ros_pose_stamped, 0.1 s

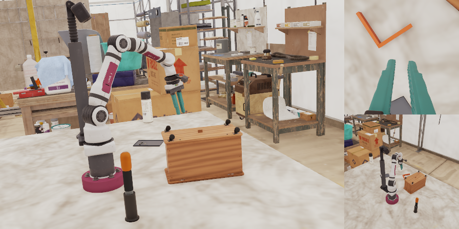R 399 198 215, 17 -3 -98, -90 -40 -14, 19. Camera -60 -1504 608, 23 95 -22, 96 -25 -8
pose: {position: {x: 0.3990, y: 0.1978, z: 0.2153}, orientation: {x: -0.834, y: 0.545, z: -0.079, w: 0.035}}
gripper: {position: 0.0188}

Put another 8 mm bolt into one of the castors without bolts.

pose: {position: {x: 0.3738, y: 0.2439, z: 0.2005}, orientation: {x: -0.902, y: 0.422, z: -0.080, w: 0.032}}
gripper: {position: 0.0238}
